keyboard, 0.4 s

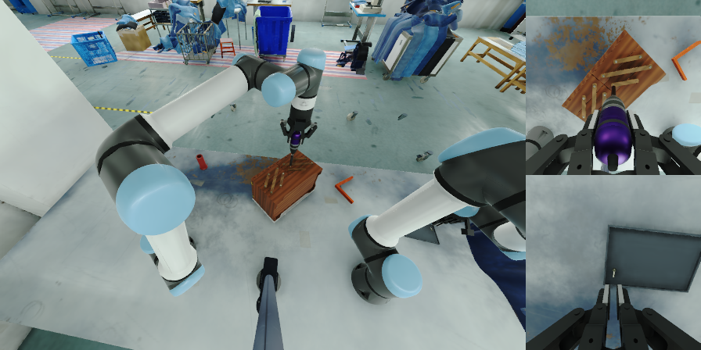R 835 799 322, -1 100 1, -99 -1 15, 8. L 129 466 530, -1 100 0, 99 1 -14, 35. Camera 856, 0 80 60, 100 0 0

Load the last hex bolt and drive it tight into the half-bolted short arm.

R> a1 f3 L> f3 x10
